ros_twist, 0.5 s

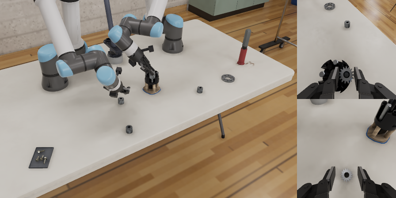R 419 -184 83, -46 45 -76, 71 71 -1, 47. L 415 7 146, 32 55 -77, 87 -50 0, 32. Camera 1531 -727 985, -66 43 -61, 54 84 1

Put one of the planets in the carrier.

right_twist: {linear: {x: 0.000, y: 0.000, z: 0.000}, angular: {x: 0.00, y: 0.00, z: 0.00}}
right_gripper: {position: 0.047}
left_twist: {linear: {x: 0.001, y: 0.000, z: -0.026}, angular: {x: 0.00, y: 0.00, z: 0.00}}
left_gripper: {position: 0.020}
